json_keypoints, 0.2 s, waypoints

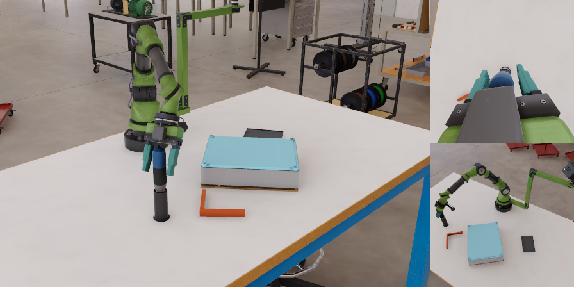R 465 -319 159, 19 -42 -89, -90 -44 1, 62. Camera 1523 -1155 803, -65 65 -39, 71 71 0
{"arm": {"points": [442.2, -268.4, 266.0, 501.7, -300.7, 158.8, 427.8, -336.5, 160.0]}}

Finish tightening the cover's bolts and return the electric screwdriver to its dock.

{"arm": {"points": [439.1, -262.5, 276.9, 502.3, -293.1, 169.6, 421.1, -332.3, 171.0]}}
